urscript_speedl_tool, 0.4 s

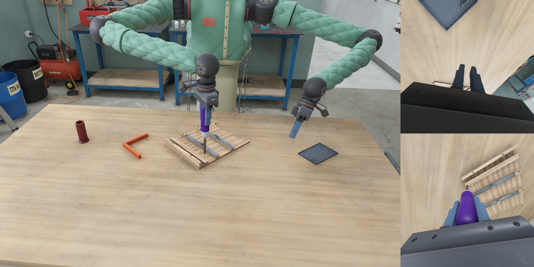R 20 545 980, -1 100 0, -41 0 91, 33. L 384 653 1044, -38 86 -35, -19 -44 -88, 14. Base. Camera 760, 0 53 85, 100 0 0

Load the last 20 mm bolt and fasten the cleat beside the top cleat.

speedl(in_tool([0.000, 0.000, 0.004, 0.00, 0.00, 0.00]), a=5) # right
rq_move(255) # right
speedl(in_tool([0.092, 0.007, -0.004, 0.21, 0.28, -1.73]), a=5) # left
rq_move(222) # left
set_base([0.000, 0.000, 0.000])
